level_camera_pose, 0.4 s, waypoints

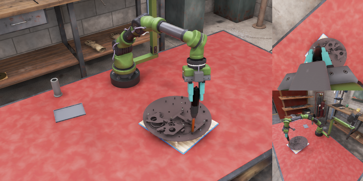R 187 676 862, 1 97 -23, -100 -1 -5, 28. Camera 917, -4 59 81, 100 6 0
R547669466501597477400499495028

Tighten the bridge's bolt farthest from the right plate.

R547666466501597477400499495000
